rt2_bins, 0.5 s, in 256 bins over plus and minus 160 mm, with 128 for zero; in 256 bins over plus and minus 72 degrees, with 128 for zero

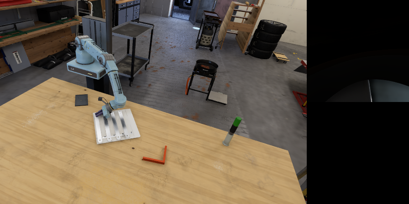R 530 416 784, 54 -68 -50, 78 62 0, 11. Base. Camera 1413 1034 1691, -79 -19 -58, -32 94 12

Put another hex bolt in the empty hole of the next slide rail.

0 126 128 137 129 128 128 215 128 128 128
